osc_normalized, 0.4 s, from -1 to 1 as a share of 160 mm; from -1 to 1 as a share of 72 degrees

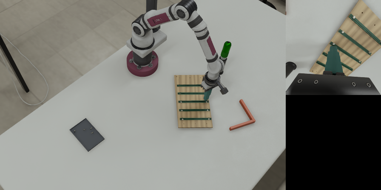R 394 49 46, 1 0 -100, -25 -97 0, 0. Camera 769 -769 1345, -39 39 -83, 71 71 0

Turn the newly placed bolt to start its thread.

[0.050, -0.016, -0.056, 0.000, 0.000, 0.000, 1.00]
